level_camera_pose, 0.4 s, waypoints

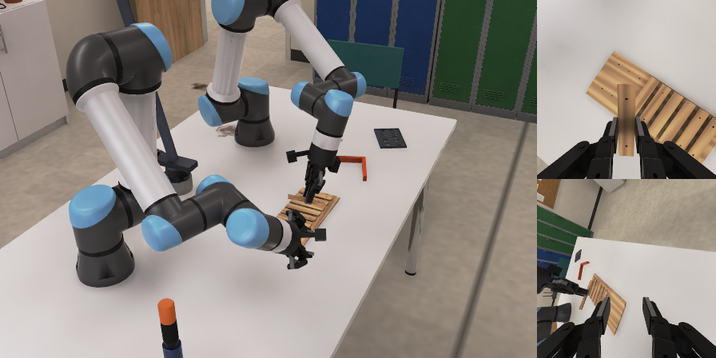R 75 853 1111, 47 62 63, 1 71 -71, 45. L 100 893 1388, -27 95 -12, -13 9 99, 22. Camera 1013, -1 52 85, 100 2 0
R519713528547562563501571429045 L525723597473595488487509599022

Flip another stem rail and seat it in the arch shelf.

R510719504542568560454573450045 L515730595498599511531490595017
